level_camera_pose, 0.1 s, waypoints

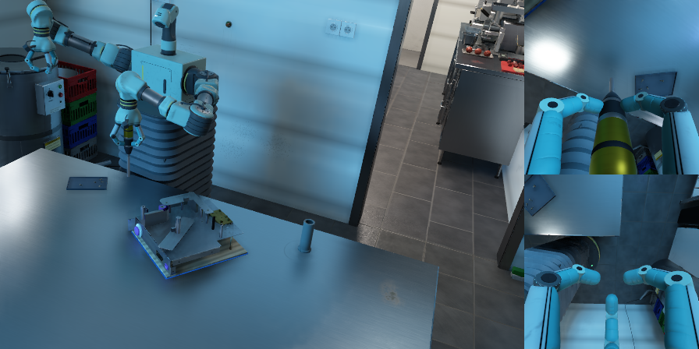R -820 677 2048, 1 100 0, -65 0 76, 36, tips 0 -26 133, 23 13 133, -22 13 133. L -408 819 1734, -1 100 -1, -81 -1 -59, 28, tips 0 22 132, 17 -11 132, -22 -9 132. Base. Camera 1025, 5 46 89, 99 -11 0
R295669762501600500435500576036t500500500i500500500m500500500 L398705683499600499419499441028t500500500i500500500m500500500 B500500500

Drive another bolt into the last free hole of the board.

R295669762501600501435500576037t500499500i501500500m501499499 L385709692498600499422498438013t500485490i478512482m522511483 B500501500
